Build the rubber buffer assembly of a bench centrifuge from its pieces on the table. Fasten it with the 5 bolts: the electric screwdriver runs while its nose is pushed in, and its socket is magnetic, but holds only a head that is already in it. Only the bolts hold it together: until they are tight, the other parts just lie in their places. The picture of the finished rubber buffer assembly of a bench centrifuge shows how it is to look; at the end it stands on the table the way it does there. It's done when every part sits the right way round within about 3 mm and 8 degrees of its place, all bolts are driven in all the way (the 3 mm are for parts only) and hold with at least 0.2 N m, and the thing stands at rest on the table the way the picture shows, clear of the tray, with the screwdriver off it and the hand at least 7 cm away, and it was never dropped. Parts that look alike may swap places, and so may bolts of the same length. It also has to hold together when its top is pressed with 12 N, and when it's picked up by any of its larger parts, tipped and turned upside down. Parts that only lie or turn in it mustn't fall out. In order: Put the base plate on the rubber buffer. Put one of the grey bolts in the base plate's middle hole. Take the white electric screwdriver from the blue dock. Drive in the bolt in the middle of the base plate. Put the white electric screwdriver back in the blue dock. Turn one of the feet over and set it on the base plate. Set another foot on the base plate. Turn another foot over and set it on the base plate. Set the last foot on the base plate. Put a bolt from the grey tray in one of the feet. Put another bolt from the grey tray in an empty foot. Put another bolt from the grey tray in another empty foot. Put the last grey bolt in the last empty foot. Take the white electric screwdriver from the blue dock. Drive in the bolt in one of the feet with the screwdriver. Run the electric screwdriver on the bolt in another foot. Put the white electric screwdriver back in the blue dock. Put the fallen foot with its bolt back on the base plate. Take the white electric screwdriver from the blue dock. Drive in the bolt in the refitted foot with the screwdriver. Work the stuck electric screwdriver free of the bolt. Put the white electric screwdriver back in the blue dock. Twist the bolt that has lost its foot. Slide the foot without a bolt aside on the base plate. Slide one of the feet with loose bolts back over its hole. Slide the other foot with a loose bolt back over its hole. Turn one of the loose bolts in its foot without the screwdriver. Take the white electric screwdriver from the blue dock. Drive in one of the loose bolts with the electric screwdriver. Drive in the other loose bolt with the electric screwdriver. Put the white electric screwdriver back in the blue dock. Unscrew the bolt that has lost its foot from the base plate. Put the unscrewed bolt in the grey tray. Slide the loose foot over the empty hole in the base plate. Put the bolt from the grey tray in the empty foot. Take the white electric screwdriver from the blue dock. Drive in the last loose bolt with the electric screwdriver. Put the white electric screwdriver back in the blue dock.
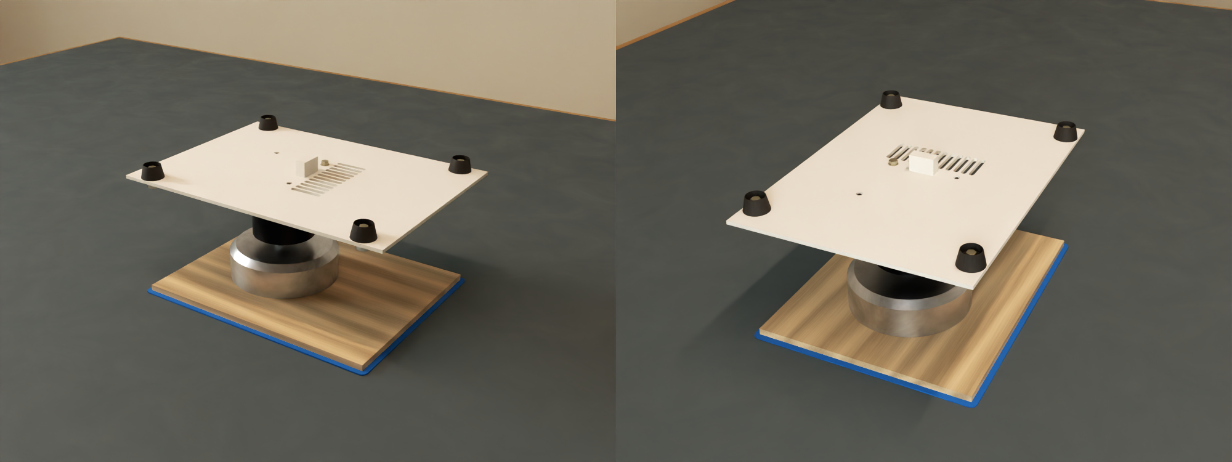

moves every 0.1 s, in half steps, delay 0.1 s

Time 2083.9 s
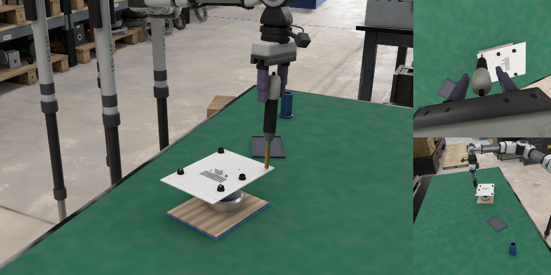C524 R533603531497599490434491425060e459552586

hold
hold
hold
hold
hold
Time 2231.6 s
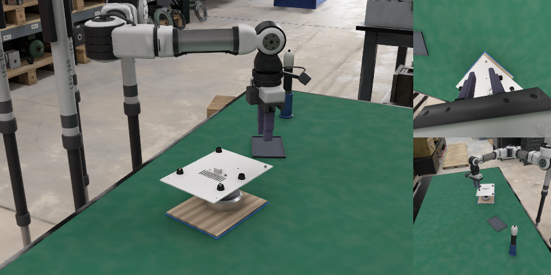C524 R531630531499600501527501404030e441571539

R502532484498492499500
R500514493
hold
hold
hold
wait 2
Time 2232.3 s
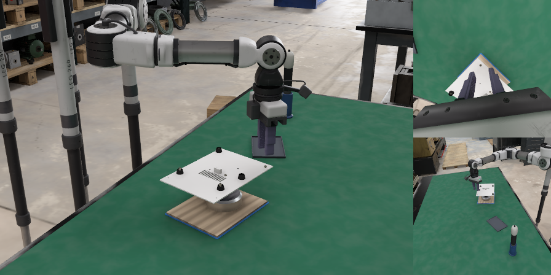C524 R531634529500600500531500405030e441573539

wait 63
R500502500500500500494
R500512500
R500524503500500500486
R501536506
R501544506
R502540504
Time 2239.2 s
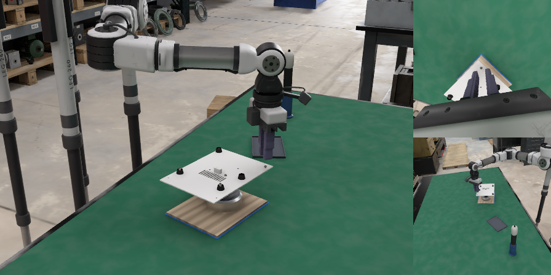C524 R531640530500600500531500405016e441576539

R503528502
R502518501
R502512501
hold
hold
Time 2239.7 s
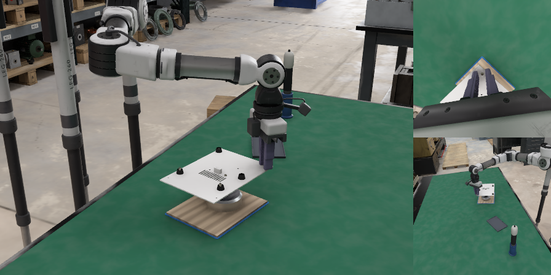C524 R532645530500600500531500405016e442578539

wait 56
R498502499
R497504498
R497504498
hold
R500502500500500500484
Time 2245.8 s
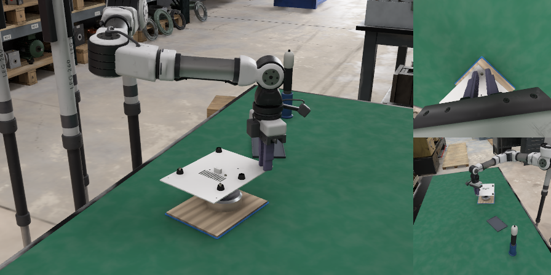C524 R531645530500600500531500405016e442578539

hold
R500500500
hold
hold
hold
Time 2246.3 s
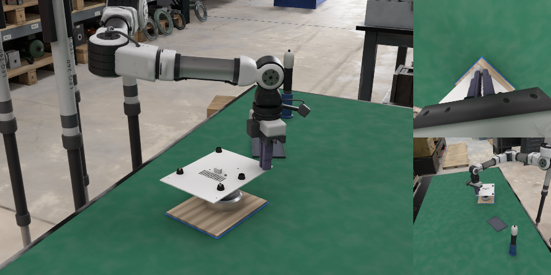C524 R531645530500600500531500405006e442578539

hold
hold
hold
hold
hold
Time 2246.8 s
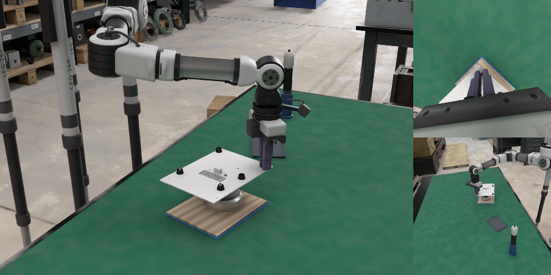C524 R531645530500600500531500405006e442578539

hold
hold
hold
hold
R501500498500496500500
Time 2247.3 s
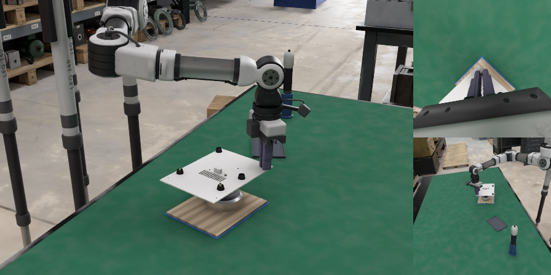C524 R531645530500600500531500405006e442578539

R500500497500490500500
R501500498500484500500
R500502500500484500500
R500502500500484500500
R500500500500484500500
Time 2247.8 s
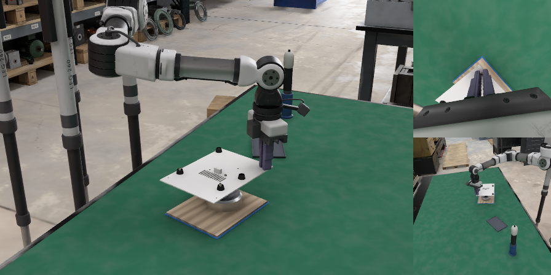C524 R531645530500600500541501409006e442578539

Re499506502
hold
hold
hold
hold
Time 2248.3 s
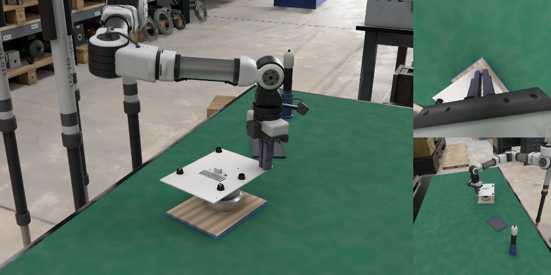C524 R531645530500600500545501411006e442579539

R500500500500498500500
R500500500500492500500
R500500500500484500500
R500500500500480500500
R502500501500480500500
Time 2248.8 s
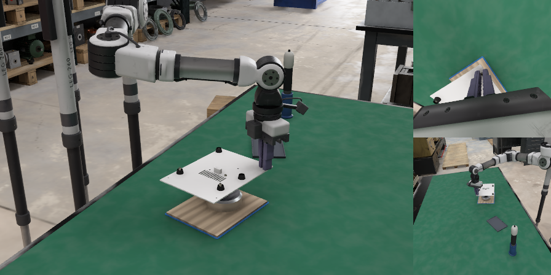C524 R531645530500600500553500415006e442579539

R502500501500480500500
R500500503500480500500
hold
R500500503500494500500
hold
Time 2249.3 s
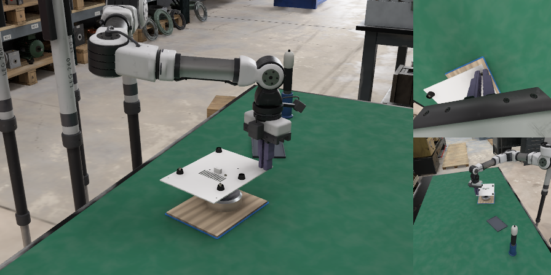C524 R531645530500600500563500422006e442578539

hold
hold
hold
R500500503500490500500
R500500500500482500500
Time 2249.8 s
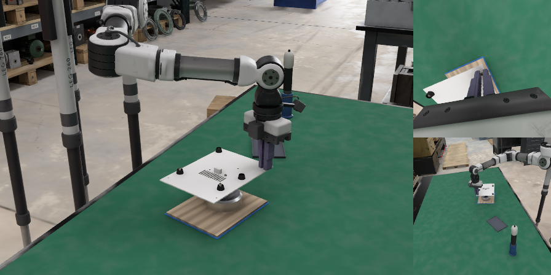C524 R531645530500600500564500424006e442578539

R499500502500476500500
R499500502500474500500
R499500502500474500500
R499500502502474501500
hold
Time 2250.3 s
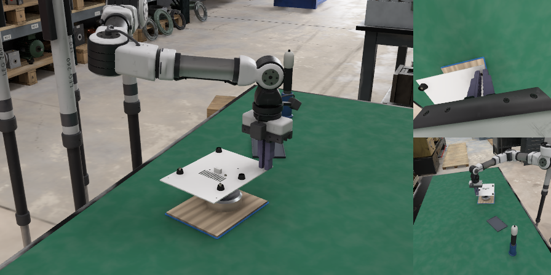C524 R531645530500600500579500439006e442578539

R499500502500492500500
hold
hold
hold
hold
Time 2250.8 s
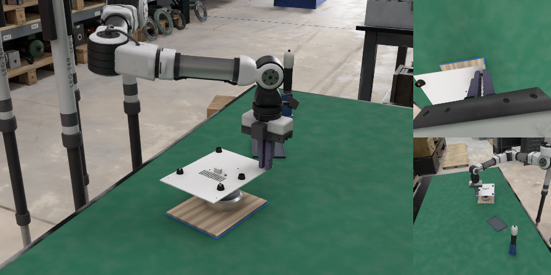C524 R531645530500600500581500441006e441577539

hold
hold
hold
hold
hold
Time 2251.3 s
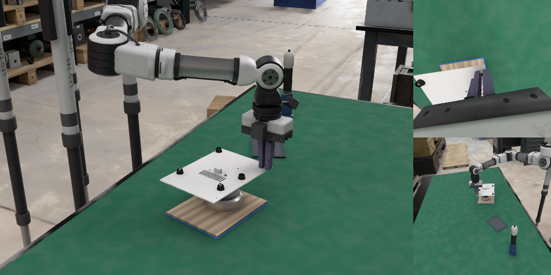C524 R531645530500600500581500442006e441577539

hold
hold
hold
hold
hold
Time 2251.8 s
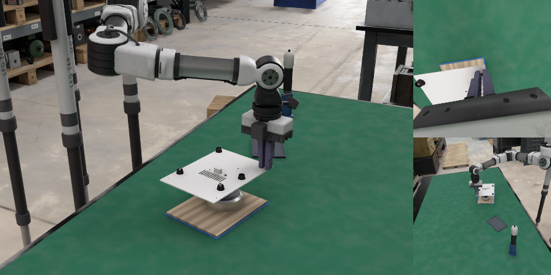C524 R531645530500600500581500442006e441577539

hold
hold
hold
hold
hold
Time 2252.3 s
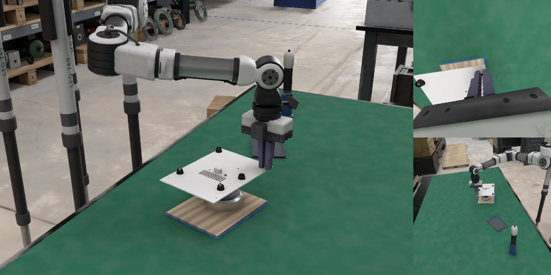C524 R531645530500600500581500442006e441578539

hold
hold
hold
hold
hold
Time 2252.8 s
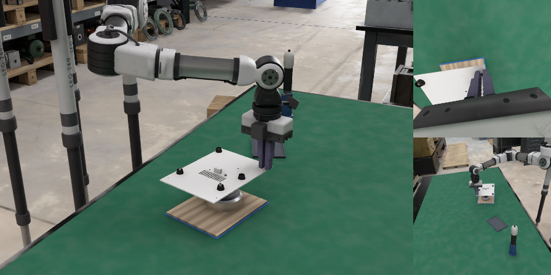C524 R531645530500600500581500442006e441578539

hold
hold
hold
hold
hold
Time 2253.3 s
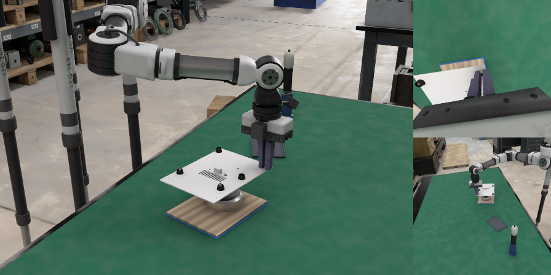C524 R531645530500600500581499442006e441577539

hold
hold
hold
hold
hold
